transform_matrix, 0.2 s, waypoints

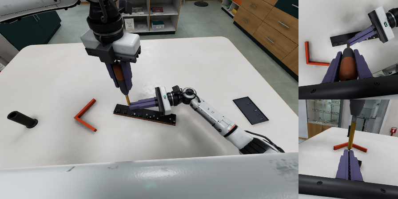R 407 62 79, -9 99 -11, 100 9 0, 2. L 408 72 226, 0 0 -100, -30 -95 0, 32. Base. Camera 141 -4 523, 56 -3 -83, -5 -100 0
right matrix: -0.008 0.996 -0.087 0.407 0.110 0.087 0.990 0.062 0.994 -0.002 -0.110 0.079; gripper: 0.002
left matrix: 0.954 -0.301 -0.002 0.408 -0.301 -0.954 -0.003 0.072 -0.001 0.003 -1.000 0.226; gripper: 0.032
base: 0.000 0.000 0.000

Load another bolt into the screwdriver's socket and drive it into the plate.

right matrix: -0.008 0.996 -0.087 0.407 0.101 0.088 0.991 0.062 0.995 -0.001 -0.101 0.080; gripper: 0.000
left matrix: 0.779 -0.627 0.002 0.407 -0.627 -0.779 -0.003 0.072 0.003 0.001 -1.000 0.226; gripper: 0.022
